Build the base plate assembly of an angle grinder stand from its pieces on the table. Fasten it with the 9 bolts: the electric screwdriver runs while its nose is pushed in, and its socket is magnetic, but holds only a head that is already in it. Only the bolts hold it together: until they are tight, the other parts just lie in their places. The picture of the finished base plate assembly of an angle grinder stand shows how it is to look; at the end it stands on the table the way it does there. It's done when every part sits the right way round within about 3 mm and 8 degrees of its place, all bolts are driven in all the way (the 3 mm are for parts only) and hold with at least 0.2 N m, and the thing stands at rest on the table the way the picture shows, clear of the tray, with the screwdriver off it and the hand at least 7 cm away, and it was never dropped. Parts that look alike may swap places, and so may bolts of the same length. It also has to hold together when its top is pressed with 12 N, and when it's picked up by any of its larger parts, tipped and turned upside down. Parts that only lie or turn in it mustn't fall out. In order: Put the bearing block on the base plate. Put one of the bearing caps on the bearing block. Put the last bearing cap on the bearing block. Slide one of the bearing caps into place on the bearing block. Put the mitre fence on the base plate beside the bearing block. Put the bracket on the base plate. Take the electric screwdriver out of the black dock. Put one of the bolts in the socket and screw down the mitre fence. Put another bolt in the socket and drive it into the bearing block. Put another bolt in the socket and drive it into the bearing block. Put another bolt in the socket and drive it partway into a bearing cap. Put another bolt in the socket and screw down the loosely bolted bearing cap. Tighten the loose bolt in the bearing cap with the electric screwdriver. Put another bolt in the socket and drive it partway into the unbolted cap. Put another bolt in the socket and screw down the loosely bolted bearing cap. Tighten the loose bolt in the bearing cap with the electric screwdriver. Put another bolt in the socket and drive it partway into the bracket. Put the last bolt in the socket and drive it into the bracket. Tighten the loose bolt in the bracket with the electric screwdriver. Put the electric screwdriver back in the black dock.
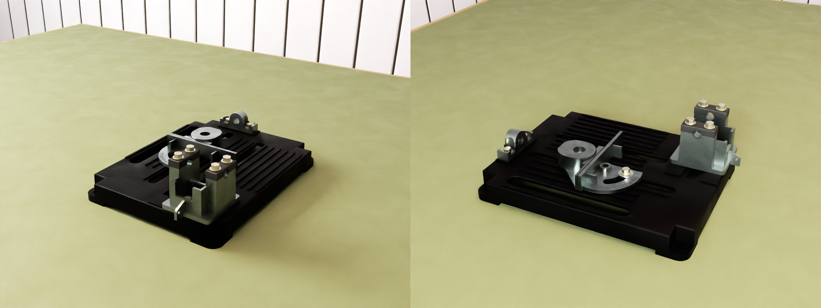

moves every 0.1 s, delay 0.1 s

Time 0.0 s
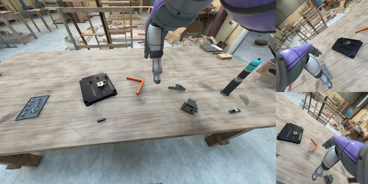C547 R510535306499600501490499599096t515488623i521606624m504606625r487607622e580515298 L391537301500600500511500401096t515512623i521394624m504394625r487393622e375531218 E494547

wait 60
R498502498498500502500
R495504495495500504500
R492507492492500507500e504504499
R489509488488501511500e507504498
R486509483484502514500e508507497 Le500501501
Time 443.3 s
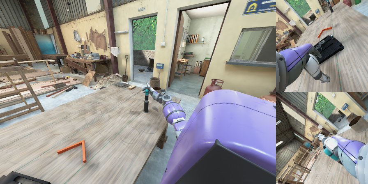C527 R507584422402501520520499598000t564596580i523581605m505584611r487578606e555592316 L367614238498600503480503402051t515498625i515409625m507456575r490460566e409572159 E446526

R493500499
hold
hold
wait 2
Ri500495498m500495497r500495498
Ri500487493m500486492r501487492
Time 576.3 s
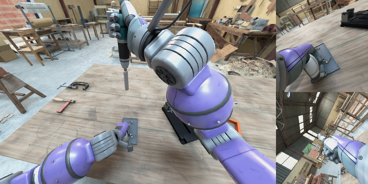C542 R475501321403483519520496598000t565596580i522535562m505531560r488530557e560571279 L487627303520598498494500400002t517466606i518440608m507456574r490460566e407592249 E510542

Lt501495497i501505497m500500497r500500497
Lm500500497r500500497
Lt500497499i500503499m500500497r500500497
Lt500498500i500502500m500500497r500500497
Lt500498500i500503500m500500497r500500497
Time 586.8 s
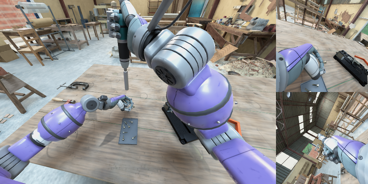C542 R475501321403483519520496598000t565596580i522535562m505531560r488530557e560571279 L493602333579556476476493403000t518461606i519446607m507455563r490457556e401582263 E510542

L500485502495504482500t501497499
L500486498495504482500
L500486494496503482500
L500487491496503482500
L500486488495504482500
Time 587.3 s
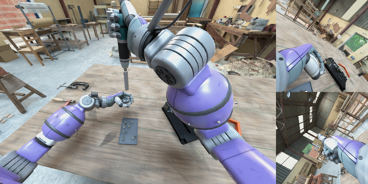C542 R475501321403483519520497598000t565596580i522535562m505531560r488530557e560571279 L494593333591525467467495406000t519461606i519446607m507455563r490457556e406587260 E510542

L499487485495504482500
L498488482496504482500
L497489478496504482500
L496490475496503482500
L496492478496503485500
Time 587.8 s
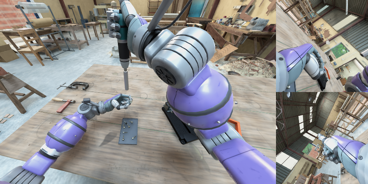C542 R475501321403483519520496598000t565596580i522535562m505531560r488530557e560571279 L493584324591491460460499408000t519461606i519446607m507455563r490457556e413595251 E510542

L497495483497503489500
L498497490499502494500
hold
L500500499500500499500
hold
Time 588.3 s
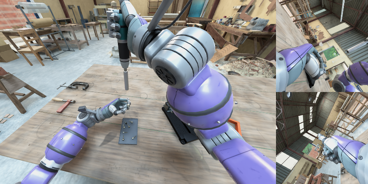C542 R475501321403483519520496598000t565596580i522535562m505531560r488530557e560571279 L491581316587474458457502410000t519461606i519446607m507455563r490457556e416598244 E510542

hold
hold
hold
Lt500496498
hold
hold
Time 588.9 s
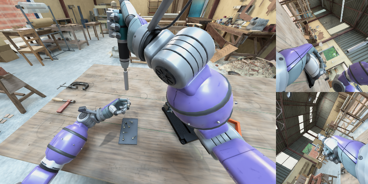C542 R475501321403483519520496598000t565596580i522535562m505531560r488530557e560571279 L491581316587474458457502410000t519460606i519446607m507455563r490457556e416598244 E510542

hold
hold
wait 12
Li500503499
hold
hold
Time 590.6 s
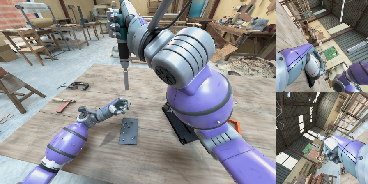C542 R475501321403483519520496598000t565596580i522535562m505531560r488530557e560571279 L491581316587474458457502410000t519460606i519446607m507455563r490457556e416598244 E510542

hold
hold
Lt500496498
hold
hold
hold
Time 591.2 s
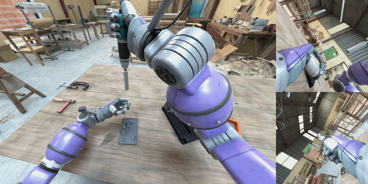C542 R475501321403483519520496598000t565596580i522535562m505531560r488530557e560571279 L491581316587474458457502410000t518460606i519446607m507455563r490457556e416598244 E510542

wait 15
L501497500
L501488500500497499500
L500480500500494498500
L500475499499493498500
L500472498499493498500
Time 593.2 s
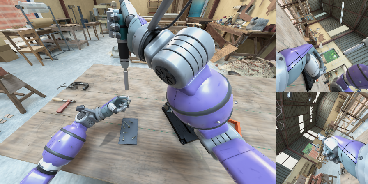C542 R475501321403483519520496598000t565596580i522535562m505531560r488530557e560571279 L491575317589472463462503407000t518460606i519446607m507455563r490457556e415598242 E510542

L500473499499493498500
L500476500500494498500
L501481500500496498500
L501486501500497499500
L501489501
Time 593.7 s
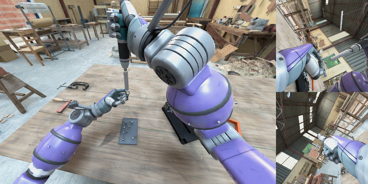C542 R475501321403483519520496598000t565596580i522535562m505531560r488530557e560571279 L492563317591469472472503404000t518460606i519446607m507455563r490457556e412597240 E510542

L500492500e494496504
L500495500
hold
hold
hold
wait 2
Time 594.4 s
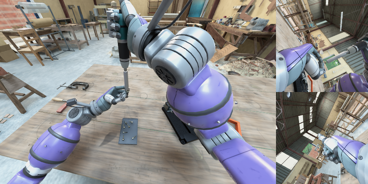C542 R475501321403483519520496598000t565596580i522535562m505531560r488530557e560571279 L492560317591469473473503404000t518460606i519446607m507455563r490457556e410596241 E510542

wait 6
Lt500496497
hold
hold
hold
hold
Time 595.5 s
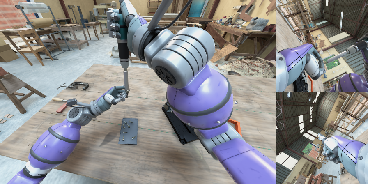C542 R475501321403483519520496598000t565596580i522535562m505531560r488530557e560571279 L492560317591469473473503404000t518460606i519446607m507455563r490457556e410596241 E510542

hold
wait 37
L499499499499497498500
L499498499497493495500
L499498499497492495500
hold
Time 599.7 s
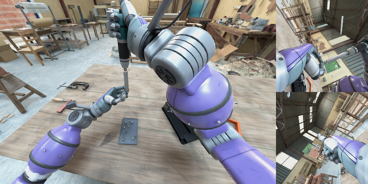C542 R475501321403483519520496598000t565596580i522535562m505531560r488530557e560571279 L492559317591465480479502402000t518460606i519446608m507455563r490457556e411597238 E510542

L500499499499498499500t500496498
L500499500500498500500
L500500500500498500500i501504498
L500500499500498500500
L500499499500498500500
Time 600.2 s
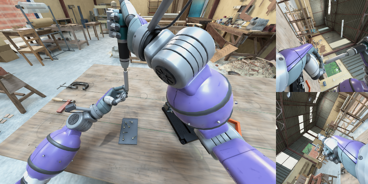C542 R475501321403483519520496598000t565596580i522535562m505531560r488530557e560571279 L491558317592464485484501401000t518460606i519446608m507455563r490457556e412597236 E510542

L500499500500498500500
L500499500500498500500
L500499500500498500500
L500499500
hold
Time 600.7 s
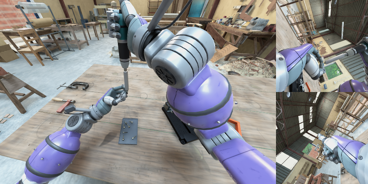C542 R475501321403483519520497598000t565596580i522535562m505531560r488530557e560571279 L491558317592464488488501401000t518460606i519446608m507455563r490457556e412597235 E510542

hold
hold
hold
hold
hold
hold
hold
hold
hold
hold
Li500503498
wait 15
Lt500498499i500502499
Lt499500500i500501500
Lt500501500i500499500
Lt500502500i500498500
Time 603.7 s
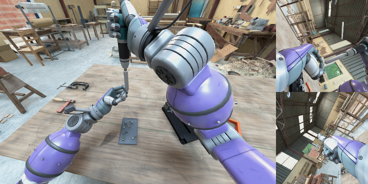C542 R475501321403483519520496598000t565596580i522535562m505531560r488530557e560571279 L491558317592464488488501401000t517461606i519446608m507455563r490457556e412597235 E510542

Lt500503500i499497500
Lt500503500i499496500
Lt500505500i499494500m500501505r500502504
Lm500502507r500502506
Lm500501507r500502507
Lm500500506r500501505
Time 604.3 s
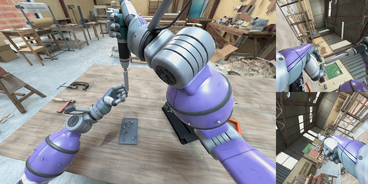C542 R475501321403483519520496598000t565596580i522535562m505531560r488530557e560571279 L491558317592464488488501401004t518466606i518439608m507456568r490459560e412597235 E510542

Lm500500502
Lm499500502r500500502
hold
Lm500500502
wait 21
R501499500
R507499499e513496499
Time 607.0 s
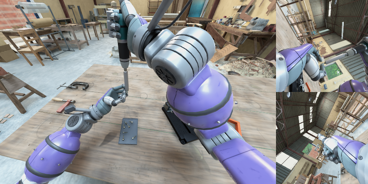C542 R475501321403483519520496598000t565596580i522535562m505531560r488530557e560571279 L491558317592464488488501401005t518467606i518438608m507457574r490460566e412597235 E510542

R515499499e525492498
R522500503501502500500e527495495
R525500509502504502500
R528503518502506503500 L499499500501501503500
R533507526503509504500 L499499500502501507500
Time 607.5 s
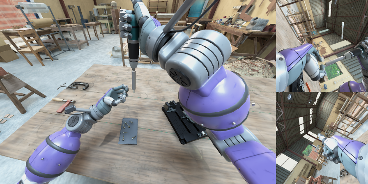C542 R483502319404481521523495597000t565596580i522535562m505531560r488530557e569571273 L491559314592464488488501401005t518467606i518438608m507457574r490460566e412598231 E510542

R536511529503512504500 L499498501502501509500
R538515529503513503500 L499497501502502510500
R538518526502512502500 L499498500503502510500
R538521524501512501500 L499498499503502510500
R538525522500513500500 L499497500503502510500
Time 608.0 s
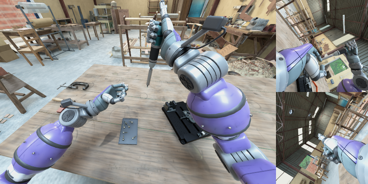C542 R503508334411474538542492591000t565596580i522535562m505531560r488530557e574580264 L491559314597479484484503401005t518467606i518438608m507457574r490460566e401590237 E510542

R535527520499513500500 L499498501502502510500e477475516
R535530518498513499500t498501500 L499498501503502511500
R534530515498512498500t496502499e502514480 L499498500503502511500
R534532513498512498500e502513479 L499496500503502510500
R534535512497513497500t497501499 L499497500502502510500
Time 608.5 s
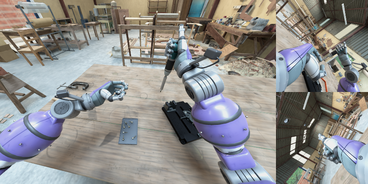C542 R523522348422476558561493579000t563597580i522535562m505531560r488530557e576588257 L491557317598499480480505402005t518467606i518438608m507457574r490460566e390576248 E510542

R532533508497512497500t497501500 L499498501502502510500
R532534506496511496500t496501499e501511479 L499497501503502511500
R526530504497509497500t496502499 L500497500503502511500
R518524502498506498500e498507486 L500497500503502510500
R509521500498504498500t498501500 L500498500503502510500
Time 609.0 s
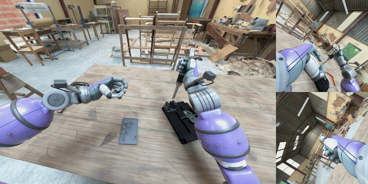C542 R541541353435483574576493565000t557599578i522535562m505531560r488530557e576595245 L490557317595520477475505403005t518467606i518438608m507457574r490460566e384562255 E510542

R505518500 L500498500503502511500
R502516500499501500500 L499497500502502510500
R501514501 L499497500502502510500
R500509500 L500498500503502511500
L500498500503502511500
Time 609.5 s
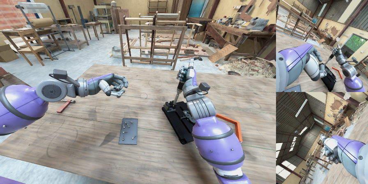C542 R544551353437485577578493562000t555600578i522535562m505532560r488530557e573598240 L490556317589538475471505404005t518467606i518438608m507457574r490460566e382554260 E510542

L500498500503502510500
L500497500503502510500
L500497500503502511500
L500498500503502511500
L501498500503502510500
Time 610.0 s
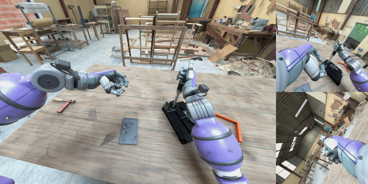C542 R544552353438485577578493562000t555600578i522535562m505532560r488530557e573599239 L489556318579556474467504406005t518467606i518438608m507457574r490460566e384552265 E510542

L501498500502502510500
L500498500502502511500
L500498500503502511500
L500498499503502509500
L500498499502501507500
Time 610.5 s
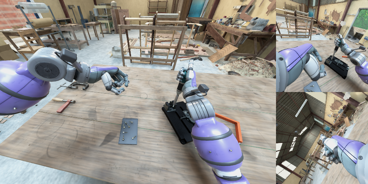C542 R544552353438485577578493562000t555600578i522535562m505532560r488530557e573598239 L489556318565572475463502407005t518467606i518438608m507457574r490460566e388552273 E510542

L500498499501501504500
hold
L500500500500500501500
hold
hold
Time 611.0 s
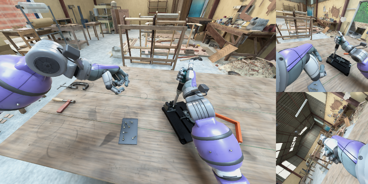C542 R544552353437485577578493562000t555600578i522535562m505532560r488530557e573598239 L489555317559577476461501408005t518467606i518438608m507457574r490460566e389551275 E510542

L500500500
hold
hold
hold
hold
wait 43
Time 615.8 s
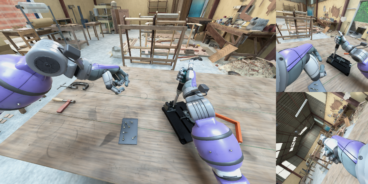C542 R544552353437485577578493562000t555600578i522535562m505532560r488530557e573598239 L489555318559577476461501408005t518467606i518438608m507457574r490460566e389551276 E510542

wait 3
R500500501
R501501503e503499502
R501504503
R500508502
R499509500
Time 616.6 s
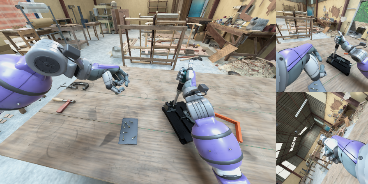C542 R545553354437485577578493562000t555600578i522535562m505532560r488530557e573598240 L489555318559577476461500408005t518467606i518438608m507457574r490460566e389551276 E510542

R499510500
R500510501
R500509500
R500506500
hold
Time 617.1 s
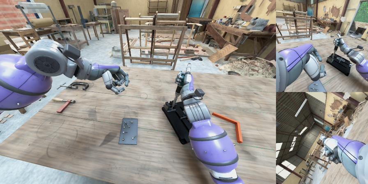C542 R544558354437485577578493562000t555600578i522535562m505532560r488530557e570600238 L489555318559577476461501408005t518467606i518438608m507457574r490460566e389551276 E510542

R499500500
hold
hold
hold
hold
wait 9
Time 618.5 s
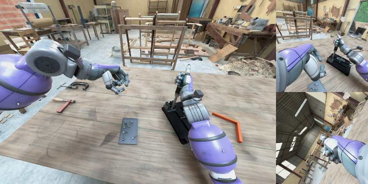C542 R544559354437485577578493562000t555600578i522535562m505532560r488530557e570600237 L489555318559577476461501408005t518467606i518438608m507457574r490460566e389551276 E510542

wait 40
R501500500
R501501500
R501502500
R500502500
R500502500
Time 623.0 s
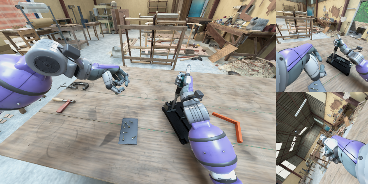C542 R545559354437485577578493562000t555600578i522535562m505532560r488530557e570600237 L489555318559577476461501408005t518467606i518438608m507457574r490460566e389551276 E510542

R500502500
R500503500
R499503500
R499503500
R500504500
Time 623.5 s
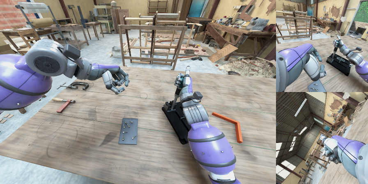C542 R544561354437485577578493562000t555600578i522535562m505532560r488530557e569601236 L489555317559577476461501408005t518467606i518438608m507457574r490460566e389551276 E510542

R500504500
R500503500
hold
R500501500
R500501499
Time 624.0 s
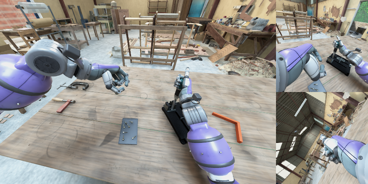C542 R544563354437485577578493562000t555600578i522535562m505532560r488530557e568601236 L489555318559577476461501408005t518467606i518438608m507457574r490460566e389551276 E510542

hold
R500500500
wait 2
R499501500
hold
R500501500
R500500500
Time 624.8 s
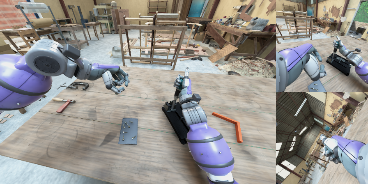C542 R544563354437485577578493562000t555600578i522535562m505532560r488530557e568601236 L489555317559577476461501408005t518467606i518438608m507457574r490460566e389551276 E510542

hold
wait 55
R500501500
R500503500
R500504500
R501505500
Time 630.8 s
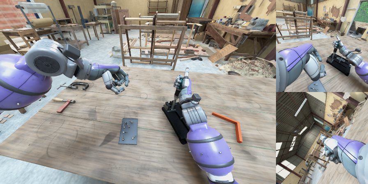C542 R544563354437486577578493562000t555600578i522535562m505532560r488530557e568601236 L489555318559577476461501408005t518467606i518438608m507457574r490460566e389551276 E510542

hold
R500504501
R500504501
R500505500
hold
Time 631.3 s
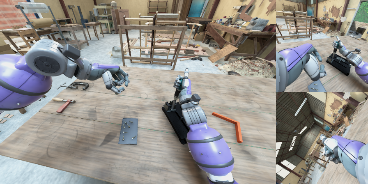C542 R544564354437486577578492562000t555600578i522535562m505532560r488530557e568601236 L489555318559577476461501408005t518467606i518438608m507457574r490460566e389551276 E510542

hold
R501505501
Rt503499500
Rt505498501
Rt506497501
